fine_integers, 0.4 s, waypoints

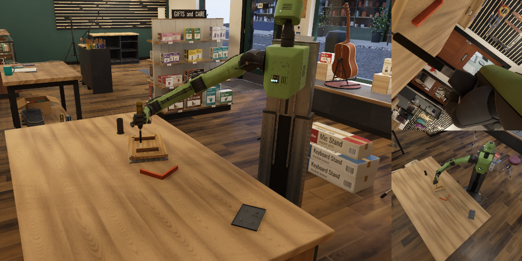R 507 -637 204, 88 -47 -2, 47 88 -2, 0, tips 35 65 102, 20 39 66, 5 38 66, -10 35 60. Base. Camera 1746 457 750, -82 -46 -34, -50 87 1
50683,-63714,20352,3717,15606,-4027,0,3503,6458,10220,2021,3891,6609,492,3758,6589,-965,3505,5997,0,0,0

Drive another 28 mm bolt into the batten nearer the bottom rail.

50581,-63719,20189,3742,15655,-4026,0,3472,6535,10167,2084,4679,5732,500,4569,6004,-1053,4294,5473,-2,0,-3
